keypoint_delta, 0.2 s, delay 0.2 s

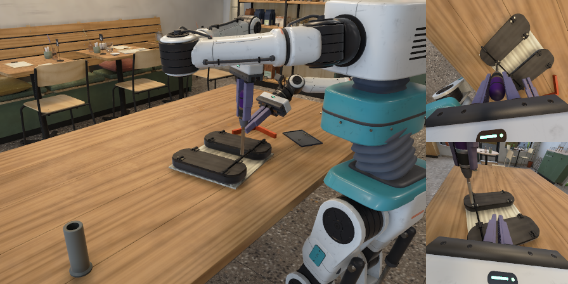R 120 459 1171, -72 50 -48, -55 0 83, 6. L 95 359 1033, -1 100 0, -37 0 93, 32. Base. Camera 565, 0 40 92, 100 0 0

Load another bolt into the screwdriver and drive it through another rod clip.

R542433526538552516532552523 L500499500512501470488501530 B500500500
